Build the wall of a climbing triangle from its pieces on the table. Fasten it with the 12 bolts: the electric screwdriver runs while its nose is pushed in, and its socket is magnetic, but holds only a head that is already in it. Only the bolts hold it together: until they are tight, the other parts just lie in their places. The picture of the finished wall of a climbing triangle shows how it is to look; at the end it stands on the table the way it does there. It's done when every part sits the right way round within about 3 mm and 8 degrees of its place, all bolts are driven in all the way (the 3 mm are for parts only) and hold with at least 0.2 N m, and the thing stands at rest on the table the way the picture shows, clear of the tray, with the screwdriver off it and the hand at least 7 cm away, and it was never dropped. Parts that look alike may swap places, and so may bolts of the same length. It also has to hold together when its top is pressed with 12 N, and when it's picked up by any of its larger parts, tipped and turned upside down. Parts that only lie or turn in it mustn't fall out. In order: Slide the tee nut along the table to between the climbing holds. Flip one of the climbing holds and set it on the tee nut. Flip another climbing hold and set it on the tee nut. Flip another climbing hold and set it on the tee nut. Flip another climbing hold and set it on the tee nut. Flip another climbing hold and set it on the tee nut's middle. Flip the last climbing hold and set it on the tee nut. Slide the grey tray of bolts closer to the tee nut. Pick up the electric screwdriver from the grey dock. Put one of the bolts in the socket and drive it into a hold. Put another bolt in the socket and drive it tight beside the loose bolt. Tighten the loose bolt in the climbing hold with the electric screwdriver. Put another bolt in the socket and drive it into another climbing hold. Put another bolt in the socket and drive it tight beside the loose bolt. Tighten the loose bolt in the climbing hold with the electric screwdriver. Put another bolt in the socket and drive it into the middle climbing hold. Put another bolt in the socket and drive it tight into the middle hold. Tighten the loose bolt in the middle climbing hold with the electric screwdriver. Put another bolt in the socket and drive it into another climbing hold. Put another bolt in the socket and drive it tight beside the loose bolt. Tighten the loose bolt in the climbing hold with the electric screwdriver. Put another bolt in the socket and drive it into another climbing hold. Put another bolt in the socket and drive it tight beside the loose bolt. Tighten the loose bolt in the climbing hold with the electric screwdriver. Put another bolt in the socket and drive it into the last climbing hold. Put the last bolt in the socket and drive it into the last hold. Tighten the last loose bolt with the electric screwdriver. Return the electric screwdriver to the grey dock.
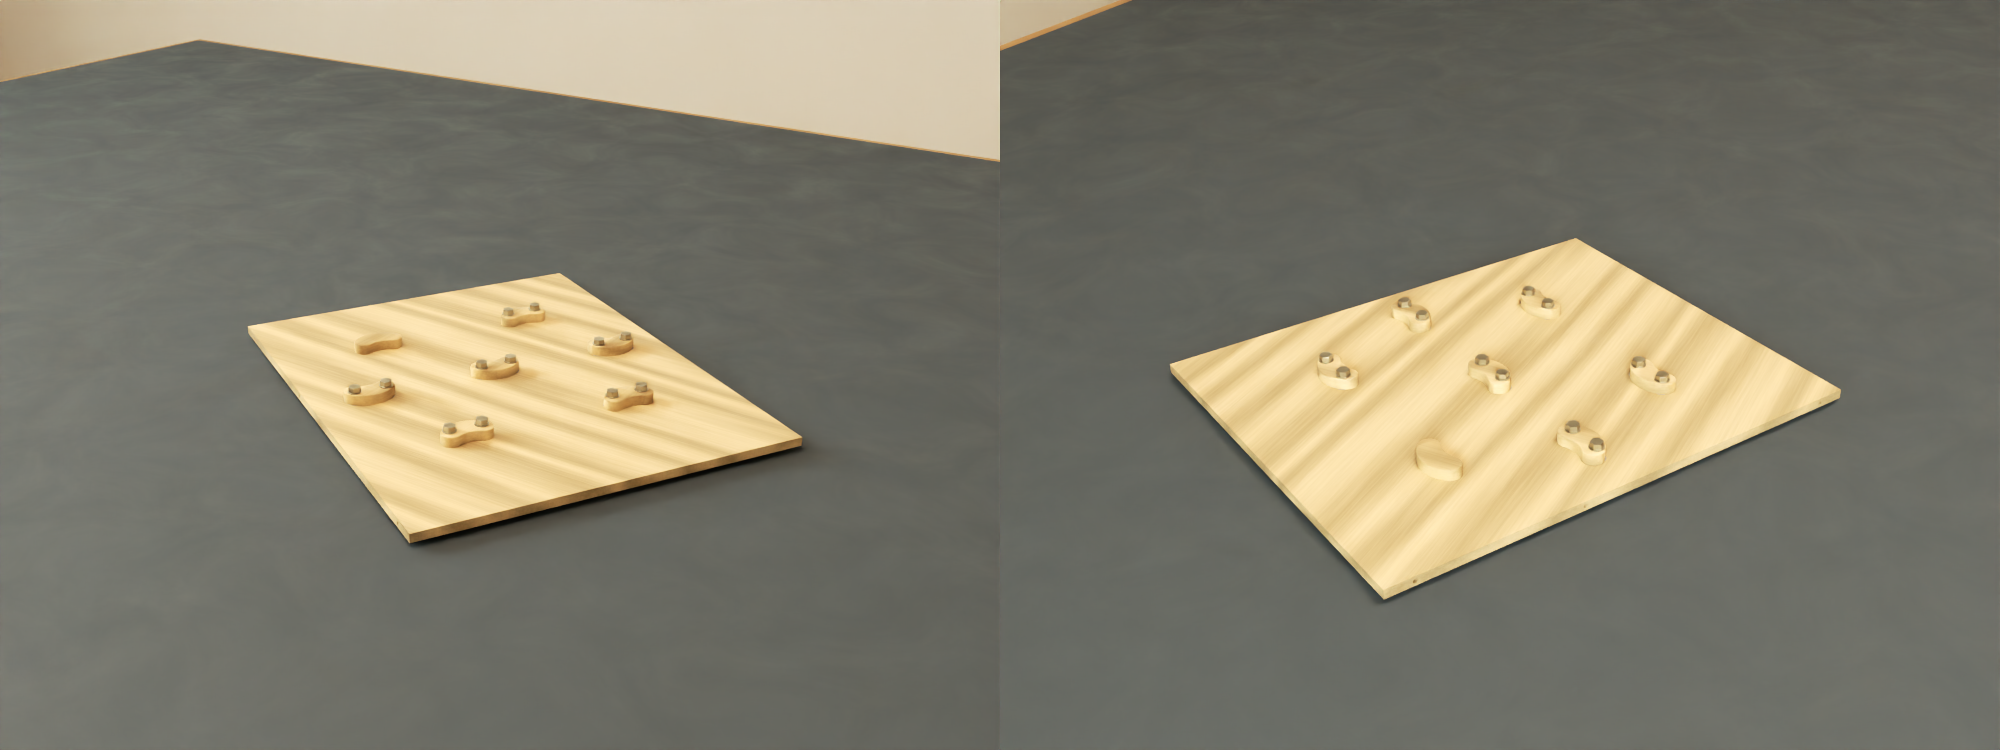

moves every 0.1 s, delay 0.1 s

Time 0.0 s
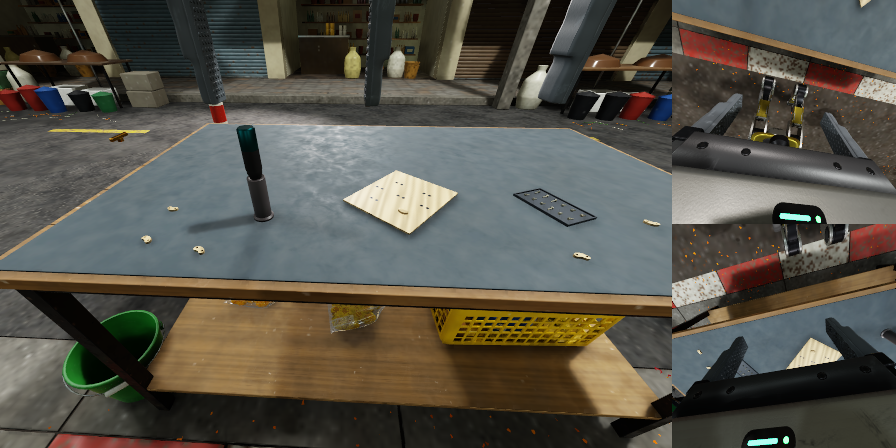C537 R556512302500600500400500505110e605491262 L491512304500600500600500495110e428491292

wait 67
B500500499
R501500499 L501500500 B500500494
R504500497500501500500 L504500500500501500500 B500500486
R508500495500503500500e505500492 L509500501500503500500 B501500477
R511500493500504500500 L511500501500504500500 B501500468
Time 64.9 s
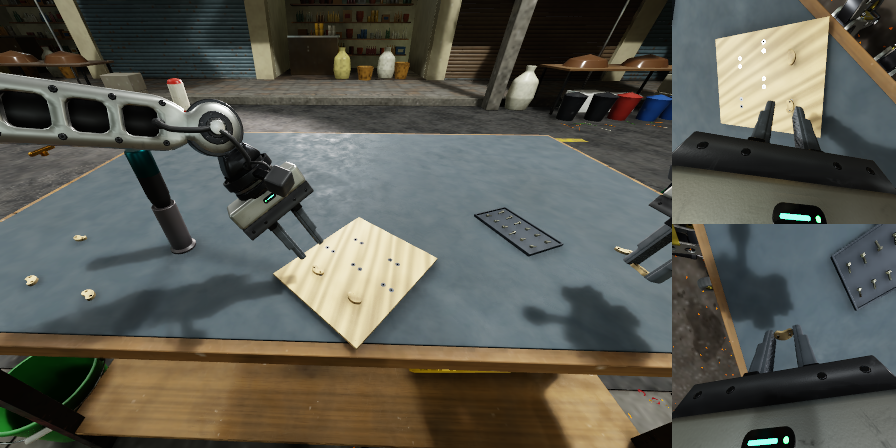C537 R620578319470595500499500600025e632530247 L494574327554584499426547451026e405513288

R447491502500501520500 L495484495510511470500e468541478
R446491503500500520500 L495483495512510469500
R447491502501500520500 L497482495514508469500
R448491502500501520500 L498483495514507469500
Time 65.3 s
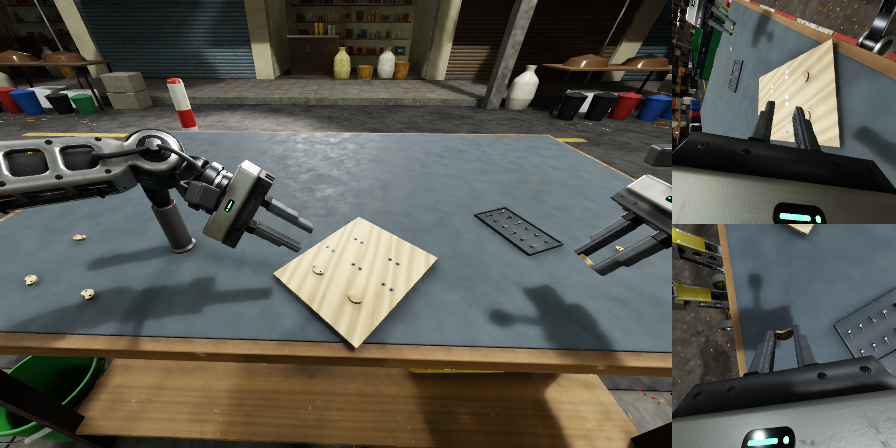C537 R597574319443582501499499600025e632529247 L492567324585552498449582472026e391531278

R449489502500501520500 L501483495514506470500
R448489502500501520500 L509485495513503472500
R448489502501501521500 L519487495511501477500
R448489502501501521500 L526493496507501486500
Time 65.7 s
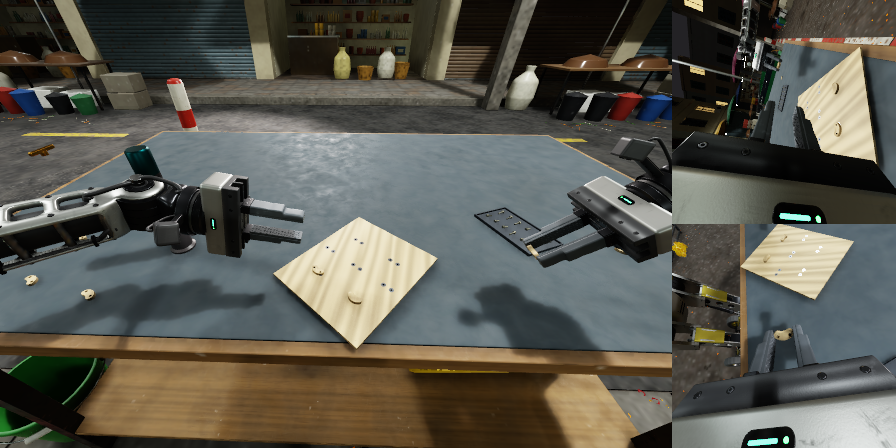C537 R575570320422563501501499600025e632531248 L493560322599512498488599494026e387547273

R449489502500501520500 L528499498
R450489501500500520500 L522501499
R450489501501500520500e495506515 L514500500
R450489501500501520500 L506500500
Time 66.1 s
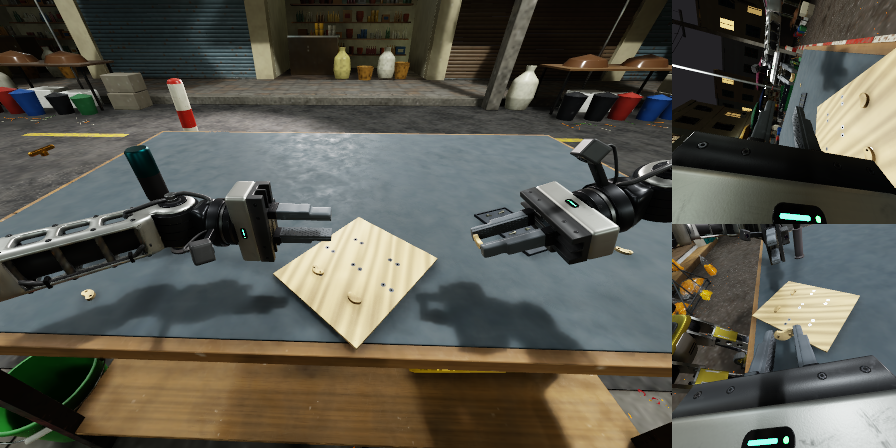C537 R553565320407537501501500600025e631534253 L503558321600500497500600500026e392553278

R450490501500501519500 L502500500
R452491502500501517500
R454492502500501514500e487513525
R458495502501500510500
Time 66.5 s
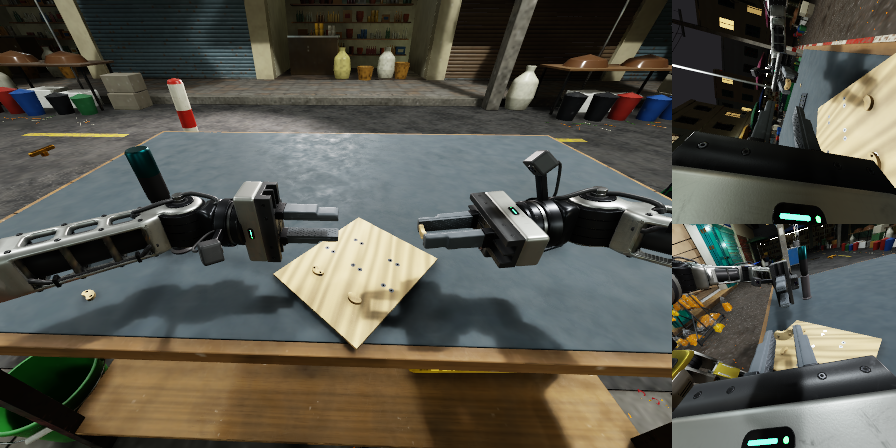C537 R532560320401511502502500600025e627539262 L505558321600500497500600500026e393553279

R463497502501500506500
R467498502
R469500502
R477500502
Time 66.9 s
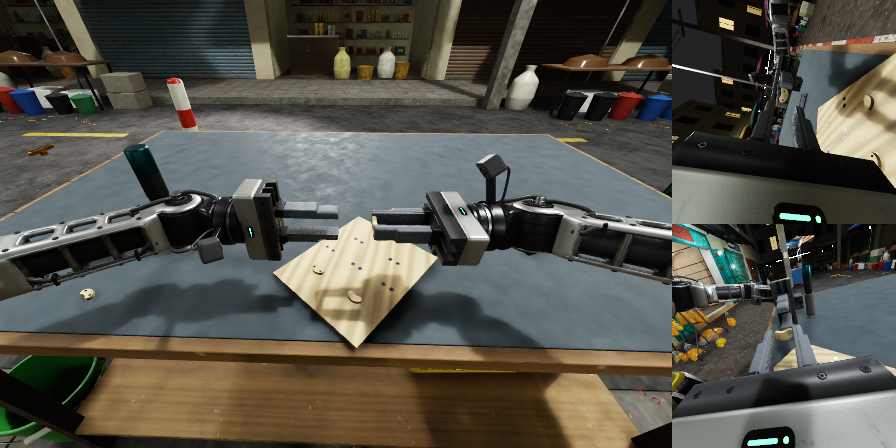C537 R515558321400500501501500600025e621542271 L505558321600500497500600500026e393553279

R486500501
R494500500
hold
hold
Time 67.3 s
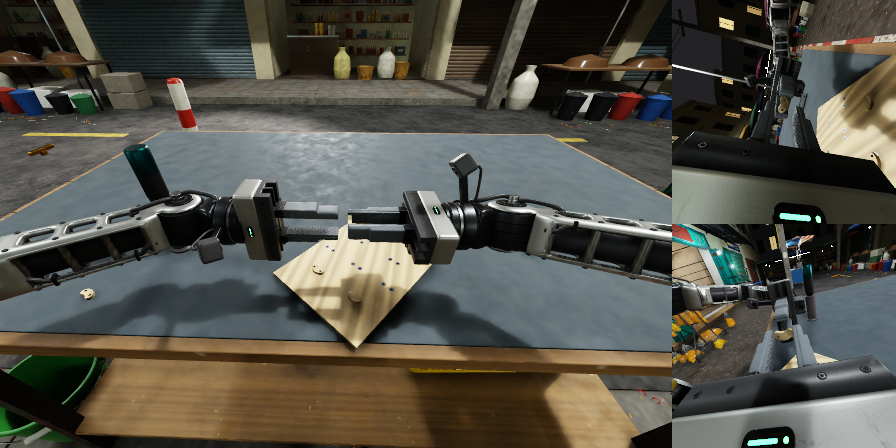C537 R508558321400500502502500600025e618544275 L505558321600500497500600500026e393553279

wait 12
L502500500
L505500499e502497503
L508500499
L509499499
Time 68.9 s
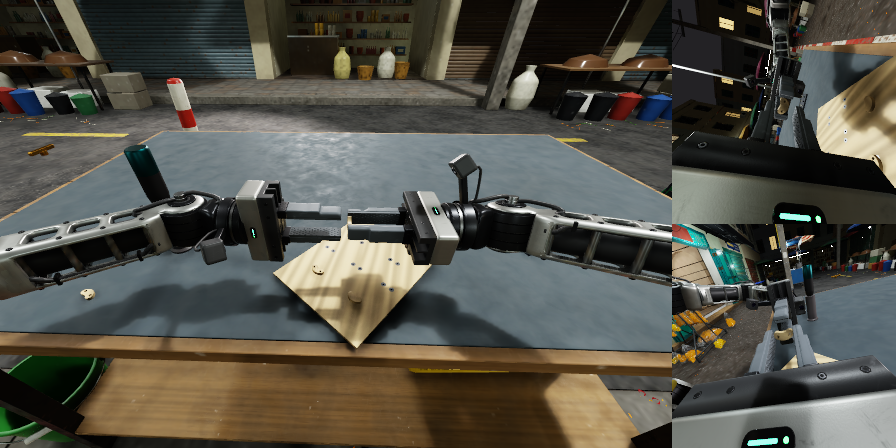C537 R508558321400500502502500600025e618544275 L506558321600500497500600500026e393553279

L508500499
L505500499
L502500500
hold
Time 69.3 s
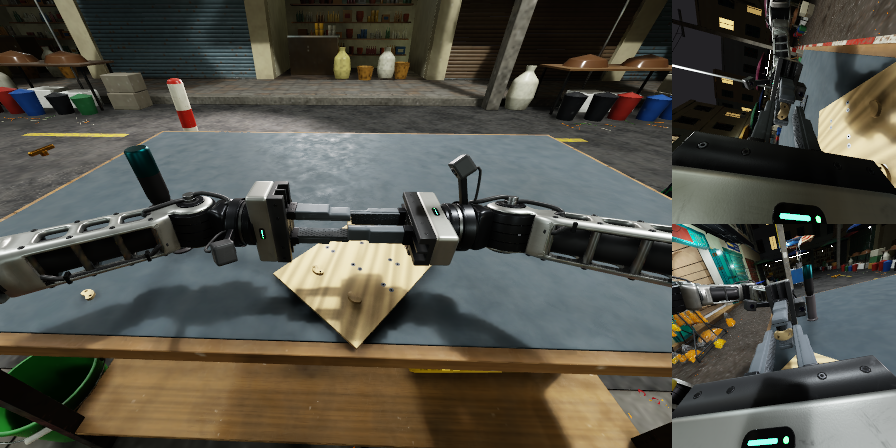C537 R508558321400500502502500600025e618544275 L509558321600500497500600500026e395553281

L500500500500500500474
hold
hold
hold
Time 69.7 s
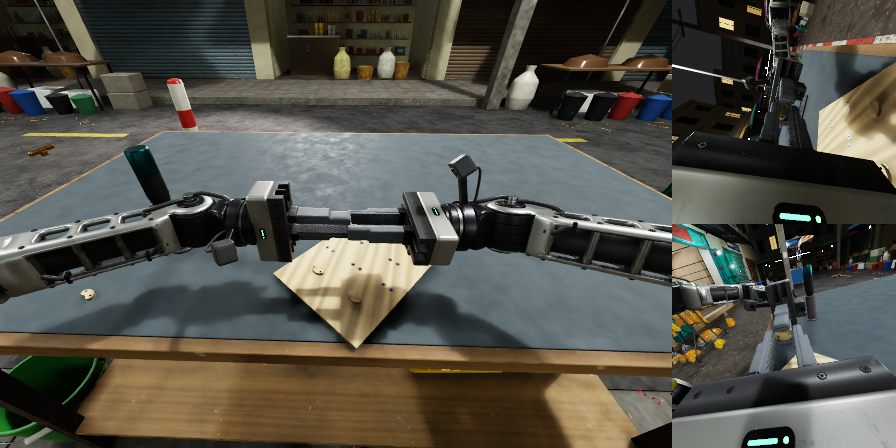C537 R508558321400500502502500600025e618544275 L509558321600500497500600500013e395553281

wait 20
R500500501500500500515
hold
hold
hold
R502500500 L498500501
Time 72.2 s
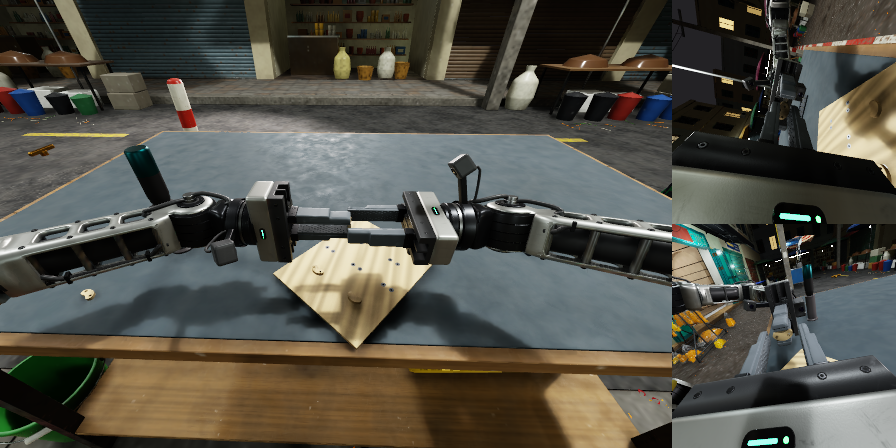C537 R508558321400500502502500600040e618544276 L509558321600500497500600500013e395553281

R507500500 L495500501
R514501500499500500500 L492501502499499503500
R523502500498500499500e510492487 L493505503495499510500
R533503501494501495505 L499509505491499519500
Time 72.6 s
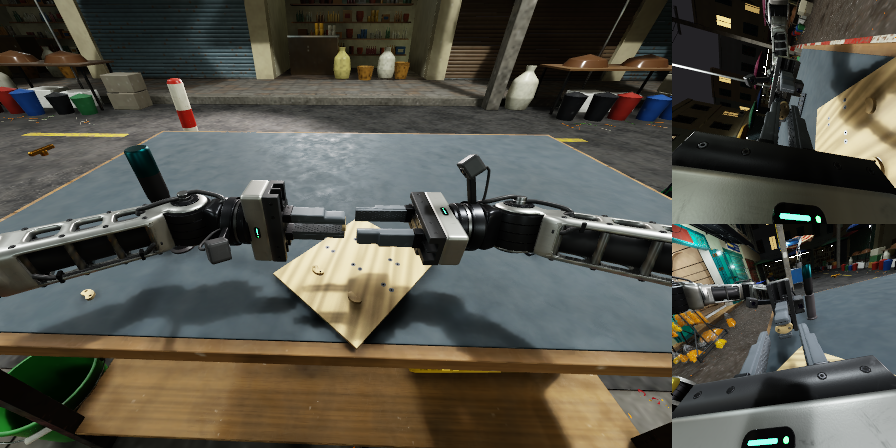C537 R512558321400501502502501600040e619543274 L507559321600503498497600498013e394552280

R541505504487502490500 L511514508488498526500e512457520
R546508507482503486500e513476480 L519517509486496530500
R549509509479505483497 L522515510485494532500e537436527
R550508510478507482500e507474484 L521513509486491533500
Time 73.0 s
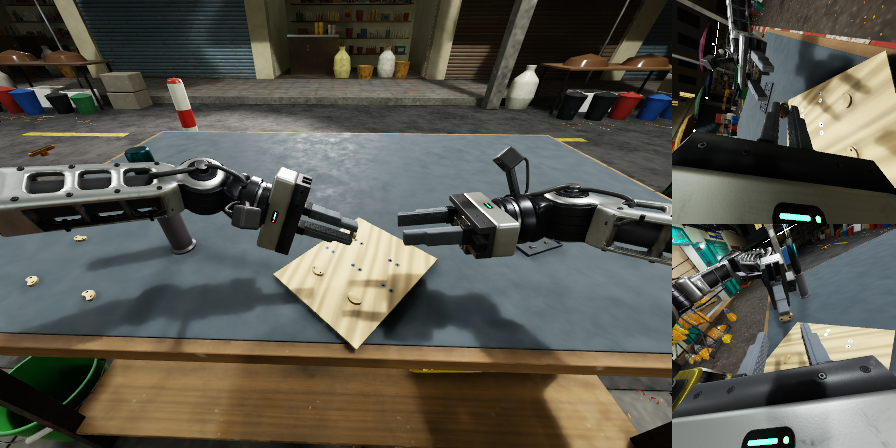C537 R530561324402517504507520598045e625537265 L512565325592540497461589479013e399535287

R551510511478509482500 L520517510487489534500
R551506510479510482500 L519512511489488533500
R551509509479512482500 L518514510490486533500
R551508510480513483500 L518513510492485533500
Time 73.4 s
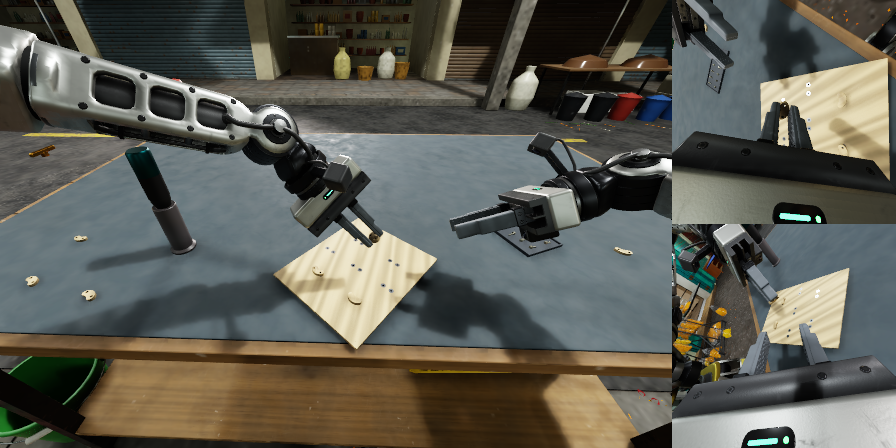C537 R552565328411545507529545584042e628527259 L520571329562578498429555456013e424506296

R551508511481515483500e501493495 L518513510493484532500
R552508511482516483500 L518513510495484531500e578500497
R552508511483518483500 L517516509497485530500e569520501
R551507511485519483500e499497501 L515520507499487525500e555531503
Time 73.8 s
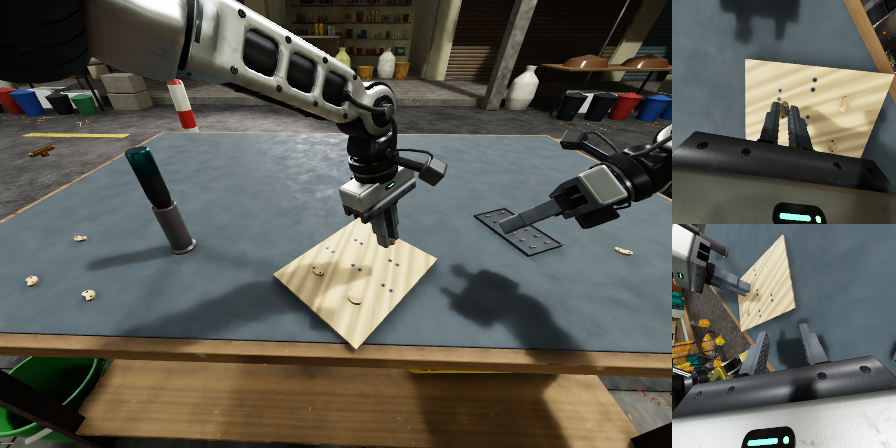C537 R575569333427567510559554560042e628524257 L528577334520598499425515435013e458497295

R551507511486520483500 L510523504500492515500e533530505
R552508510487521484500 L504523501500496507500e513523506
R552507510489521484500e498498504 L501517500
R552507509491522484500 L501510500e499508504
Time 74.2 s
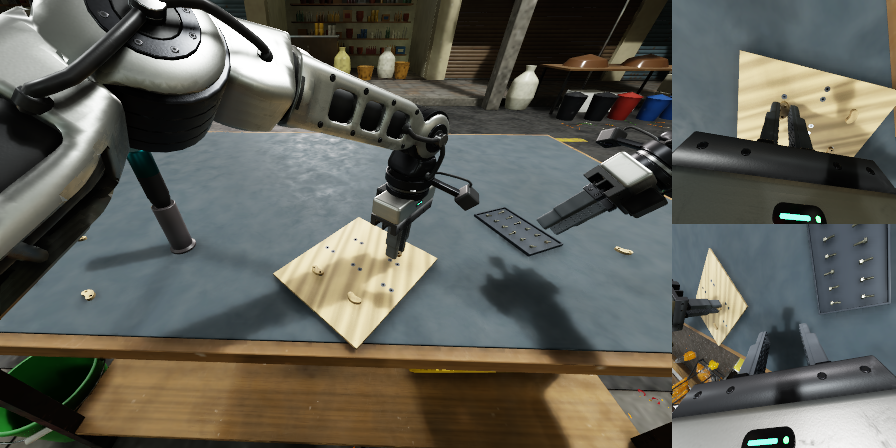C537 R597571337449585514585546527042e627521257 L531586335500600499432499427013e474508297

R553508509492524484500
R552505510494524484500e496499507
R552504511495524485500 L500500500
R553505511497525485500
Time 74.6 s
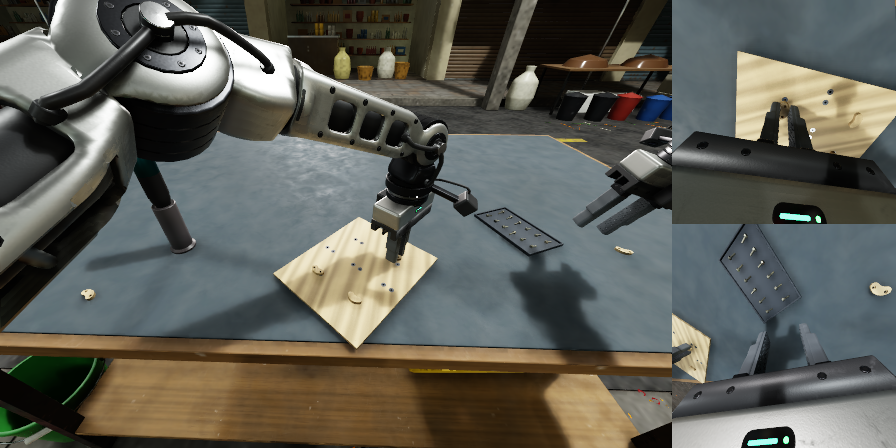C537 R620574341476596517596526491042e626521259 L531588335500600499432500427013e474510298

R553505511499525485500
R552507511501524485500
R548510511502522486500
R538516509503518489500
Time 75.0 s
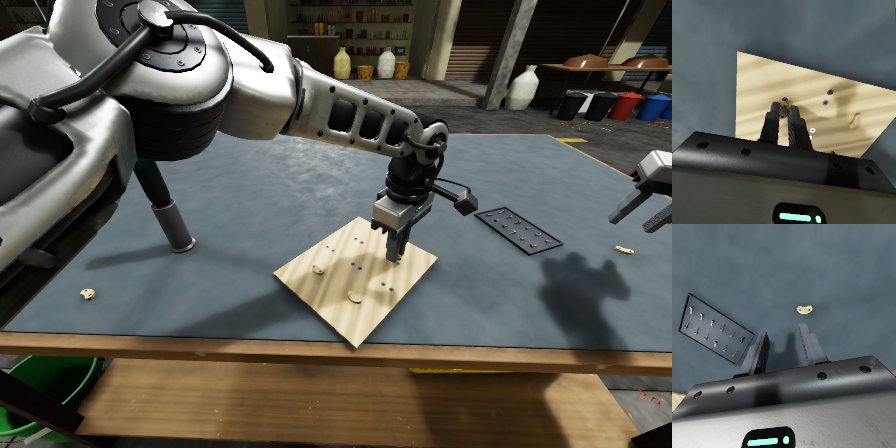C537 R643576346503598520590506456042e624520264 L531587335500600499431500427013e474510298

R523523506502511493500
R509525504501505497500e502515503
R502520502501501499500
R501512499
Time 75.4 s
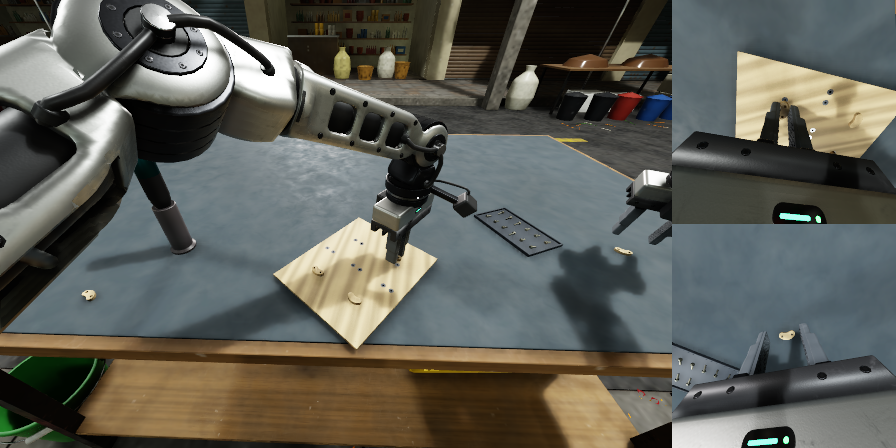C537 R651586348515597520582500443042e623525267 L531588335500600499431500427013e474511298

R500505500
hold
hold
hold
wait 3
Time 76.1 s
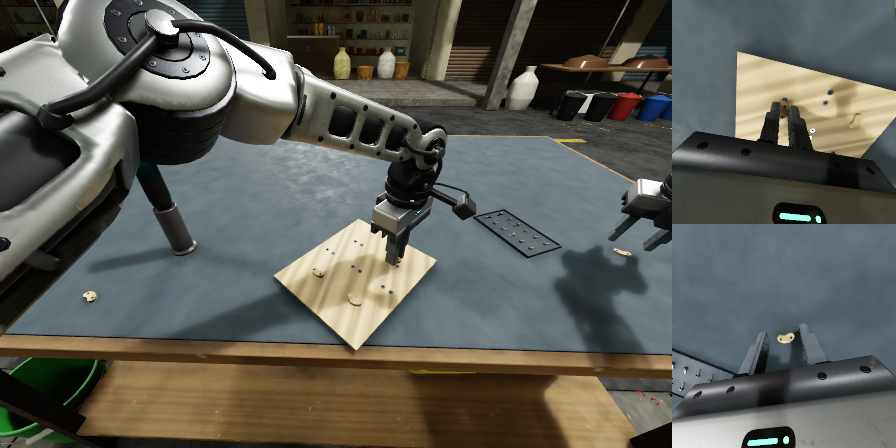C537 R651589348515597521583500444042e623528267 L531589335500600499431500427013e474511298

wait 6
L500502500
L501504500e498505503
L501506500
L501505500e497507503
L500505500
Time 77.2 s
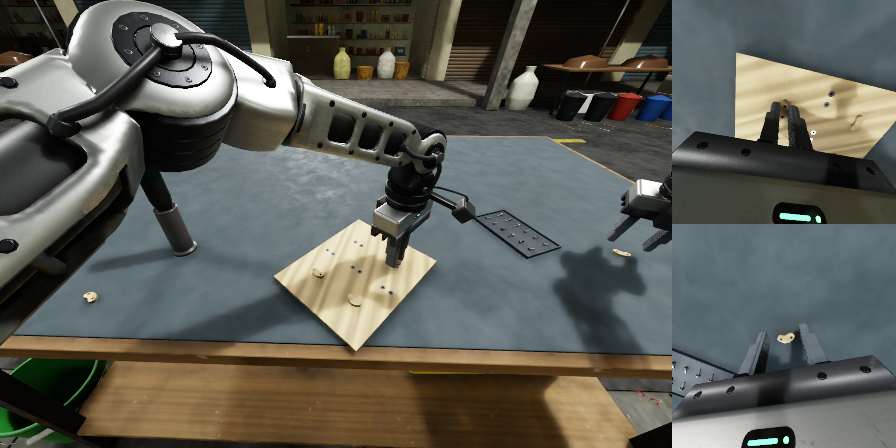C538 R648586348515597521582500443042e619525267 L528588336500600499431499428013e469510301

L500505500e497506503
L500504500
L500504500e497507503
R500500500 L500500500e500500500
